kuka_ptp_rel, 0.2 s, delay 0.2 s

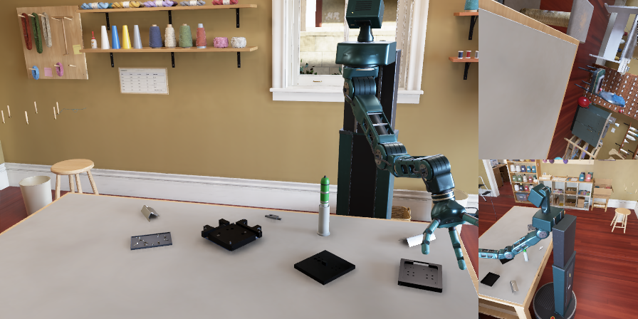R joints -38 52 56 11 -88 28, 636 432 940, 73 37 -57, 64 -11 76, 148, tips 0 -93 148, 79 46 148, -79 46 148. Torso joints 629. Base. Camera 1828 454 1548, -83 -47 -30, -49 87 -3

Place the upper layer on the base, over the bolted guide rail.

PTP_REL {A1 0.60, A2 -0.93, A3 -0.36, A4 3.62, A5 0.97, A6 11.86}
